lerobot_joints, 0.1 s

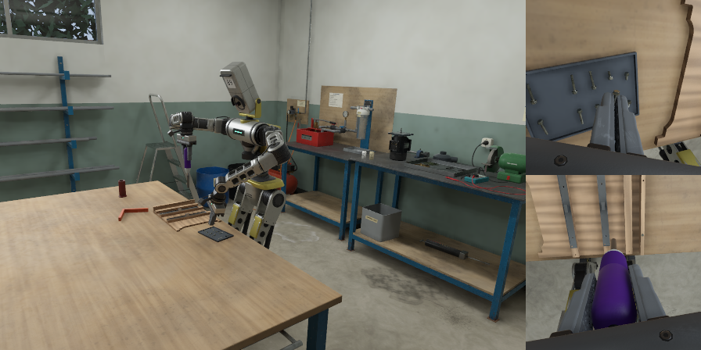R joints 95 27 -80 107 -82 100 71, 388 -64 300, 0 0 -100, 18 -98 0, 34. L joints 83 63 -115 97 -79 46 17, 426 275 60, 7 -34 -94, -16 -93 33, 2. Torso joints 434. Base. Camera 1187 1719 708, -57 -78 -25, -81 58 3
{"right_j1.pos": 95.2, "right_j2.pos": 26.9, "right_j3.pos": -80.3, "right_j4.pos": 106.5, "right_j5.pos": -82.0, "right_j6.pos": 100.0, "right_j7.pos": 70.6, "right_grip.pos": 31, "left_j1.pos": 83.2, "left_j2.pos": 62.7, "left_j3.pos": -114.5, "left_j4.pos": 96.9, "left_j5.pos": -79.1, "left_j6.pos": 46.1, "left_j7.pos": 17.1, "left_grip.pos": 1, "t1.pos": 433.9, "forward.pos": 0.0, "left.pos": 0.0, "turn_left.pos": 0.0}

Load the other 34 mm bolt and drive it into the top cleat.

{"right_j1.pos": 95.2, "right_j2.pos": 21.4, "right_j3.pos": -80.9, "right_j4.pos": 102.3, "right_j5.pos": -82.9, "right_j6.pos": 99.4, "right_j7.pos": 71.8, "right_grip.pos": 22, "left_j1.pos": 75.3, "left_j2.pos": 64.5, "left_j3.pos": -107.5, "left_j4.pos": 96.0, "left_j5.pos": -65.5, "left_j6.pos": 40.5, "left_j7.pos": -9.6, "left_grip.pos": 0, "t1.pos": 434.0, "forward.pos": 0.1, "left.pos": 0.0, "turn_left.pos": 0.0}
